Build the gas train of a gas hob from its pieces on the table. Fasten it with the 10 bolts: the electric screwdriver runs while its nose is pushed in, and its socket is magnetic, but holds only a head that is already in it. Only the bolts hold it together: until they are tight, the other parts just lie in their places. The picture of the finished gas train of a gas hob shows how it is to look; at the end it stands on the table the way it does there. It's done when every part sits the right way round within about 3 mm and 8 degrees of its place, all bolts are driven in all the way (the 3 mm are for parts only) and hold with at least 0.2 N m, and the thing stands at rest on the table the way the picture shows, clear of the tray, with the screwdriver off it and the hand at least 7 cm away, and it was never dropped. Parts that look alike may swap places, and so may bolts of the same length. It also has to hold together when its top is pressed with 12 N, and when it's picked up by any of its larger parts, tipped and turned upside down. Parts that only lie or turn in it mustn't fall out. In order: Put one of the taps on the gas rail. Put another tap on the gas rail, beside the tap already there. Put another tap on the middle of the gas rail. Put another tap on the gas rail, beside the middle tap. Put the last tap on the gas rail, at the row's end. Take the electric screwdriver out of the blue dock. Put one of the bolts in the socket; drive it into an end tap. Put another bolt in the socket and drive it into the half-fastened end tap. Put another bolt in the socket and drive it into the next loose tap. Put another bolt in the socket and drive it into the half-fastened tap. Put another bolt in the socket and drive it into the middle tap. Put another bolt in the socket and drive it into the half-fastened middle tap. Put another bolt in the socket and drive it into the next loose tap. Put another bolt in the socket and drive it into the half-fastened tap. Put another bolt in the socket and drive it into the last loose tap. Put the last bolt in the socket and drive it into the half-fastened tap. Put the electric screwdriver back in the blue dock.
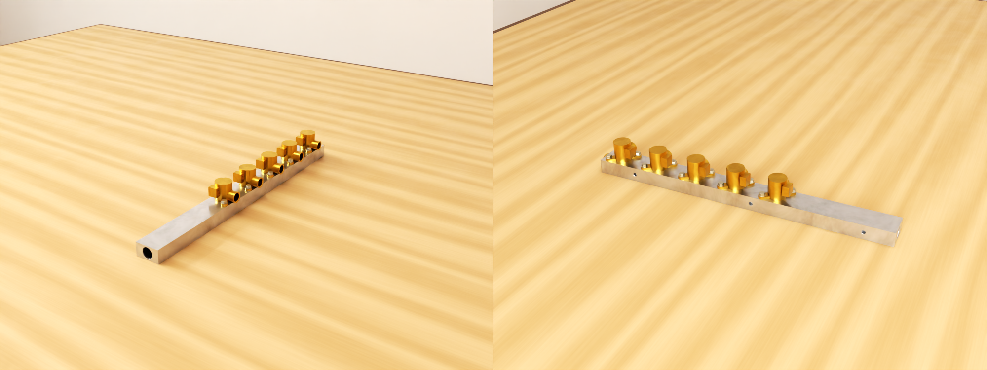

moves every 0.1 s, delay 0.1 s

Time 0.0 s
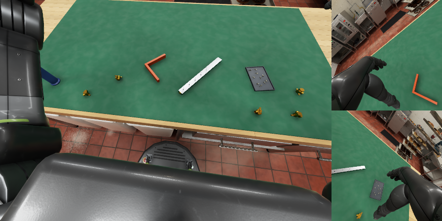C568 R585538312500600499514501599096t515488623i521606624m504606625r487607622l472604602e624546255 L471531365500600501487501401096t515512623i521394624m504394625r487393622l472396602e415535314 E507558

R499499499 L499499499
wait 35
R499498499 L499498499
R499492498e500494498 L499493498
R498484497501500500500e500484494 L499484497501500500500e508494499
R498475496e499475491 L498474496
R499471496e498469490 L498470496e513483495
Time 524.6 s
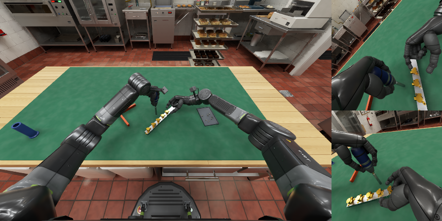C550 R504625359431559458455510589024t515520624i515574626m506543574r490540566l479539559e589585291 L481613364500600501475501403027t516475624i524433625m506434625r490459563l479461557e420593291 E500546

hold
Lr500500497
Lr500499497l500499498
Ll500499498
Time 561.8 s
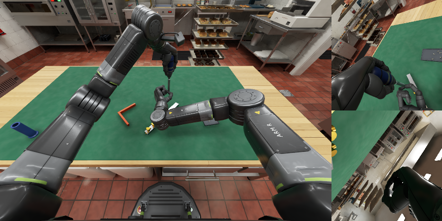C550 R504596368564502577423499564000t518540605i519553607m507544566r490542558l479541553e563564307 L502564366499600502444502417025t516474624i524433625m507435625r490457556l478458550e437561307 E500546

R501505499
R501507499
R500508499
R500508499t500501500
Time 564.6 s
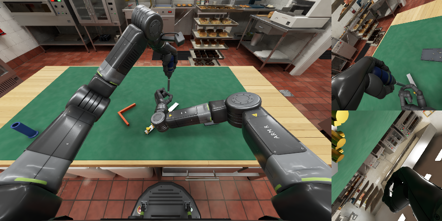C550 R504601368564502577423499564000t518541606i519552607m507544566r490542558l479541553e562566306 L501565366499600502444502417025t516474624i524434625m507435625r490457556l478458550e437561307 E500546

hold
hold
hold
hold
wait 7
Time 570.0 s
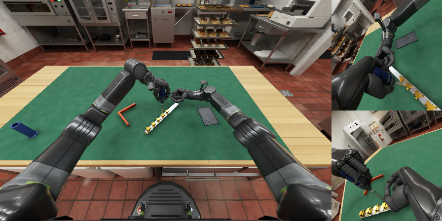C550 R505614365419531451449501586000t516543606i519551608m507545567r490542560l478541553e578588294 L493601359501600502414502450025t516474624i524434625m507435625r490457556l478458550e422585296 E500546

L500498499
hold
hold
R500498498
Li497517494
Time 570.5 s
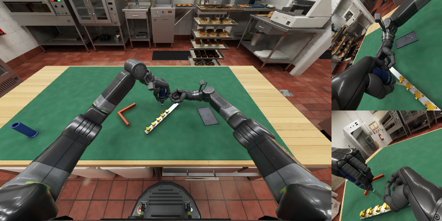C550 R505614365419532451449501586000t516543606i519551608m507545567r490542560l478541553e578588294 L493601359501600502414502450025t516474624i524434625m507435625r490457556l478458550e422585296 E500546

Lt504466486
hold
R500499499
hold
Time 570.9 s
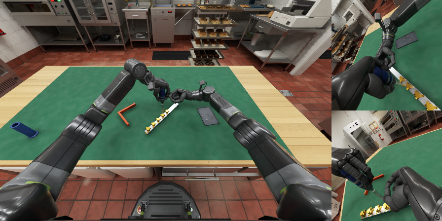C550 R505614365419532451449501586000t516543606i519551608m507545567r490542560l478541553e578588294 L493601359501600502414502450025t517474624i524434625m507435625r490457556l478458550e422585296 E500546

hold
hold
hold
hold
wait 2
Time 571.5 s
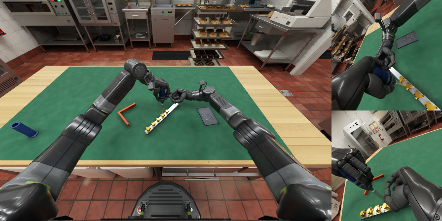C550 R505614365419532451449501586000t516543606i519551608m507545567r490542560l478541553e578588294 L493601359501600502414502450025t517474624i524434625m507435625r490457556l478458550e422585296 E500546

hold
hold
hold
hold
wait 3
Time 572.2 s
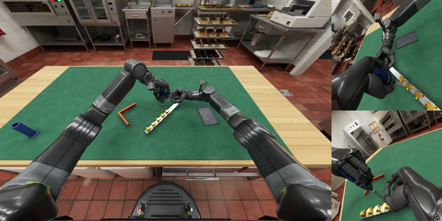C550 R505614365419532451449501586000t516543606i519551608m507545567r490542560l478541553e578588294 L493601359501600502414502450025t517474624i524434625m507435625r490457556l478458550e422585296 E500546

hold
hold
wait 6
Lt502466486i497516495m499516493
L499500499
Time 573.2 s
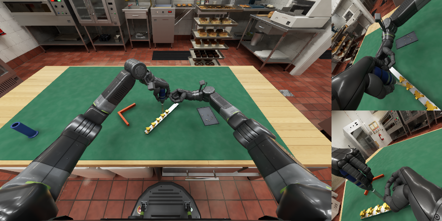C550 R505614365419532451449501586000t516543606i519551608m507545567r490542560l478541553e578588294 L493601359501600502414502450025t517474624i524434625m507435625r490457556l478458550e422585296 E500546

L498502499
L498505499
L499506499
L499507498
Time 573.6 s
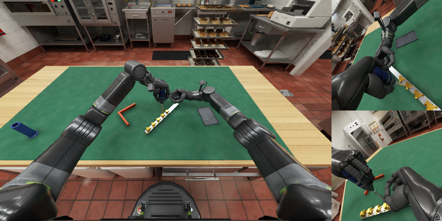C550 R505614365419532451449501586000t516543606i519551608m507545567r490542560l478541553e578588294 L492603359501600502414502450025t516474624i524433625m507435625r490457556l478458550e422586296 E500546

L500506498
hold
L502499500
L503499500
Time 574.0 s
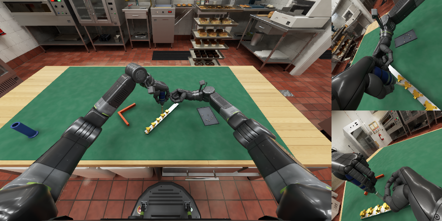C550 R505614365419532451449501586000t516543606i519551608m507545567r490542560l478541553e578588294 L492605359501600502414502450025t516474624i524433625m507435625r490457556l478458550e422587295 E500546

L503499499
L502499499
L500500499
L499500499
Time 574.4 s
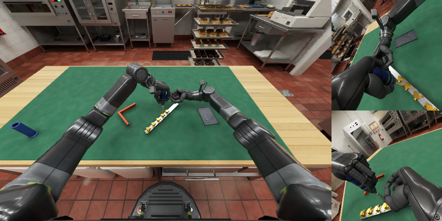C550 R505614365419532451449501586000t516543606i519551608m507545567r490542560l478541553e578588294 L493605359501600502414502450025t516474624i524433625m507435625r490457556l478458550e423587295 E500546

L497500498
L496500498
hold
L499500499
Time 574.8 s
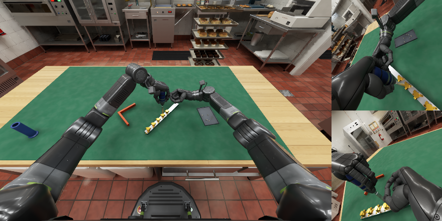C550 R505614365419532451449501586000t516543606i519551608m507545567r490542560l478541553e578588294 L492606359501600502414502450025t516474624i524433625m507435625r490457556l478458550e422587295 E500546

L501498500
hold
L501498499
hold
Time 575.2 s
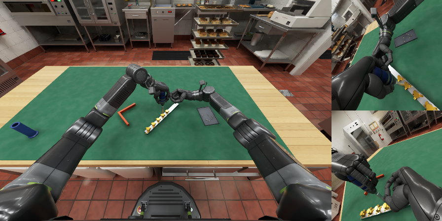C550 R505614365419532451449501586000t516543606i519551608m507545567r490542560l478541553e578588294 L493606359501600502414502450025t516474624i524433625m507435625r490457556l478458550e422588295 E500546

hold
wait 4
Le506505498
hold
hold
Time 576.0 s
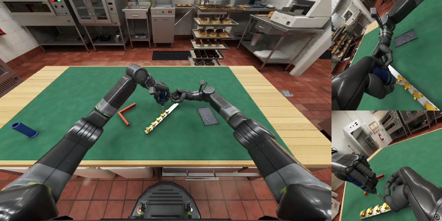C550 R505614365419532451449501586000t516543606i519551608m507545567r490542560l478541553e578588294 L493606359502600501414502450025t516474624i524433625m507435625r490457556l478458550e424589294 E500546

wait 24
Ri502492495
Rt503505500i500498503m500499501
Rt500489513i496518516m500500502r500499501l501499501
Rt499463519i496543518r500500502l501499502
Rt498452514i495550510m500500502r500500502l500499504
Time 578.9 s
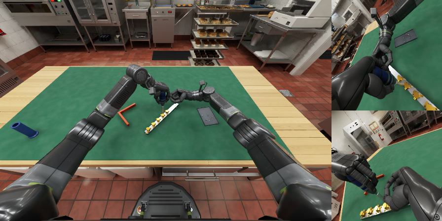C550 R505614365419532451449501586000t517538614i517560620m507544568r490541560l479540554e578588294 L493607359501600502414502450025t516474624i524433625m507435625r490457556l478458550e424589294 E500546

Rt499461505i500534500m499500506r500500502l500499504
Rt500479498i501515496r500500502l500499504
Rt500489497m500500504r500500502l500500502
Rt500494498r500500502
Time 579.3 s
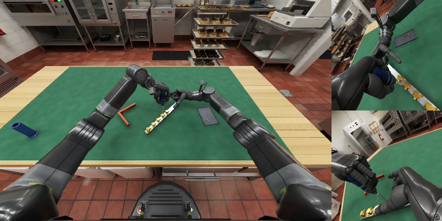C550 R505614365419532451449501586065t515493624i515602625m506544574r490541563l479539559e578588294 L493607359501600502414502450025t516474624i524433625m507435625r490457556l478458550e424589294 E500546

Ri500504499r500500502
hold
Rr500499501
hold
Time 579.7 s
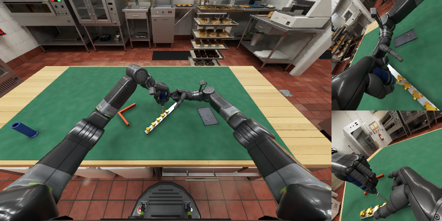C550 R505614365419532451449501586071t515488623i515603625m507544574r490541565l479539559e578588294 L493607359501600502414502450025t516474624i524433625m507435625r490457556l478458550e424589294 E500546

Rr500499501
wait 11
Rt500504501i500499500
R499499498t500512501i500493501
R498499498t500517502i500489501
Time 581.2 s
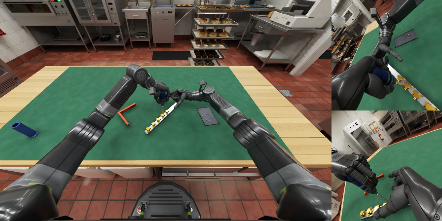C550 R505614365419532451449501586070t515488623i515604624m507544574r490540566l479539559e578588294 L493607359501600502414502450025t516474624i524433625m507435625r490457556l478458550e424589294 E500546

R496499497t500515501i500491500
R495498496t500513500
R494499495t500511500i500493499
R493499495t500510500i500490500
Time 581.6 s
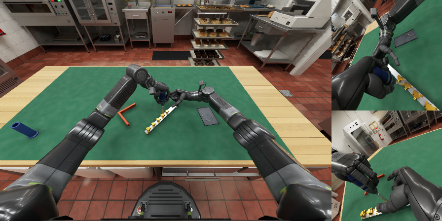C550 R504614364419532451449501586046t515507625i515591626m507544574r490540566l479539559e578588294 L493607359501600502414502450025t516474624i524433625m507435625r490457556l478458550e424589294 E500546

R493499494t500509500i500489500
R492498494t500502500i500489500
R491499493t500501500i500495500
R488498492t500502500i500495500
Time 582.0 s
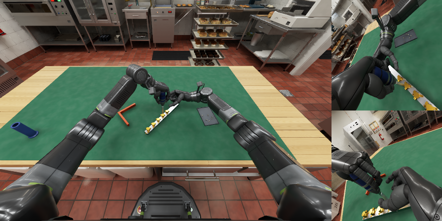C550 R500614362419532451449501586029t515517625i515577626m507544574r490540566l479539559e579590293 L493607359501600502414502450025t516474624i524433625m507435625r490457556l478458550e424589294 E500546

R486498491
R486497491t500504499i500494499
R488497492t500501500i499500500
R492497495i500501500
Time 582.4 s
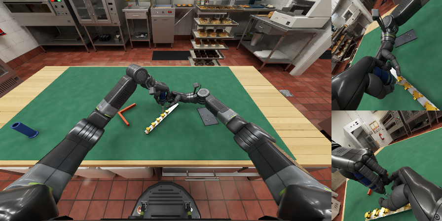C550 R496614360419532451448501586024t515519624i515573625m507544574r490540566l479539559e579591292 L493607359501600502414502450025t516474624i524433625m507435625r490457556l478458550e424589294 E500546

R496498497
Rt500501500i500498500
Rt500505500i500495500
Ri500495500
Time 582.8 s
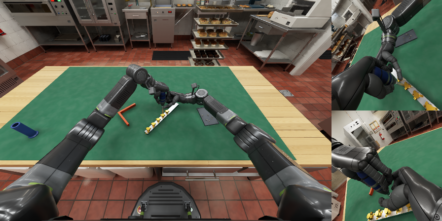C550 R494614358419532451449501586024t515520624i515573626m507544574r490540566l479539559e579592291 L493607359501600502414502450025t516474624i524433625m507435625r490457556l478458550e424589295 E500546

Rt500505500i500494500
Rt500504500i500494500
Rt500504500i500494500
Rt500504500i500494500
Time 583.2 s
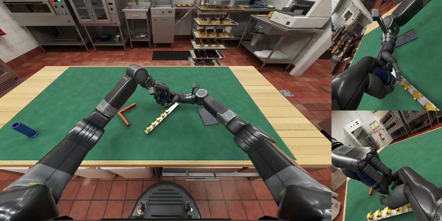C550 R494614358419532451449501586014t515526624i515566626m507544574r490540566l479539559e579592291 L493607359501600502414502450025t516474624i524433625m507435625r490457556l478458550e424589294 E500546

Rt500505500i501494500
Rt500505500i500499500
Rt500503499i501495498
Rt501515495i502482494m500500498r500500498l500500499
Rt503527489i505471487m500500497r500500497l501500497
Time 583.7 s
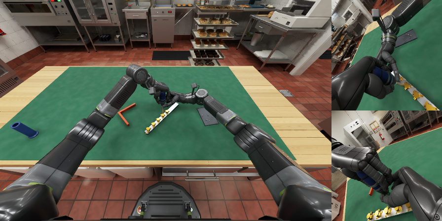C550 R494614358419532451449501586009t515529625i515563626m507544574r490540566l479539559e579592291 L493607359501600502414502450025t516474624i524433625m507435625r490457556l478458550e424589294 E500546

Rt504532486i507467484m500500497
Rm500500497r500500497
Rt503531487i506468484m500500497r500500497l500500498
Rm500500497l500500498
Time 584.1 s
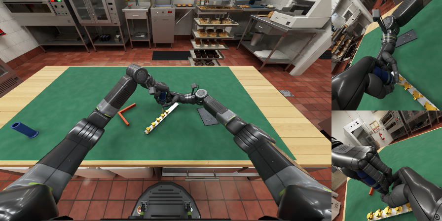C550 R493614358419532451449501586005t515532624i516560625m507544570r490540562l479539556e579592291 L493606359501600502414502450025t516474624i524433625m507435625r490457556l478458550e424589295 E500546

Rm500500497r500500497l500500498
Rm500500497l500501498
Rm500500497r500501497l500501498
Rm500500497l500501498
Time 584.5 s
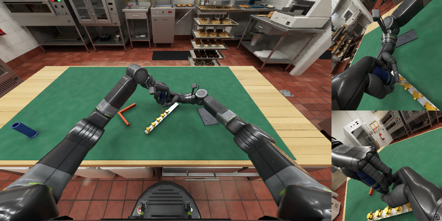C550 R493614358419532451449501586006t515532624i516560625m507544567r491540559l479540554e579592291 L493606359501600502414502450025t516474624i524433625m507435625r490457556l478458550e424589295 E500546

Rm500500497l500501498
Rr499501498
Rm500501498l500501499
Rr499501499
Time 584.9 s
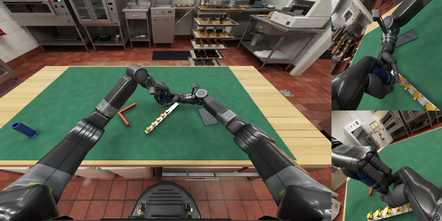C550 R493614358419532451449501586006t515532624i516560625m507545563r490542556l478542551e579592291 L493606359501600502414502450025t516474624i524433625m507434625r490457556l478458550e424589295 E500546

Rr500502499
hold
hold
hold
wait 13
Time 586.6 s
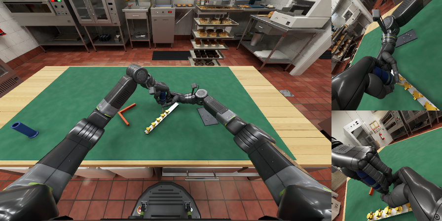C550 R493614358419532451449501586006t515532624i516560625m507545562r490543556l478542551e579592291 L493606359501600502414502450025t516474624i524433625m507434625r490457556l478458550e424589295 E500546

hold
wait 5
R501499499 L500501499
R501501500 L500506499
R501502500 L500509499
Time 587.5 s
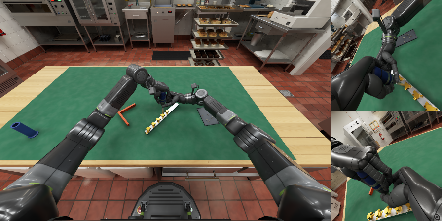C550 R494614358419532451449501586006t515532624i516560625m507545562r490543556l478542551e579592291 L493607359501600502414502450025t516474624i524433625m507435625r490457556l478458550e424589294 E500546

R500502499 L499511499
L499512499
L499511499
R500499500 Lm499515494
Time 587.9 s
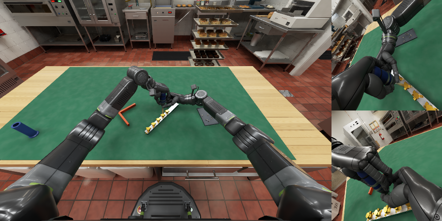C550 R494615359419532451449501586006t515532624i516560625m507545562r490543556l478542551e578592292 L493608359502600502414502450025t516474624i524434625m507435625r490457556l478458550e424590295 E500546

R501499500
R501499500 L499511499
R501499500 L499511499
hold
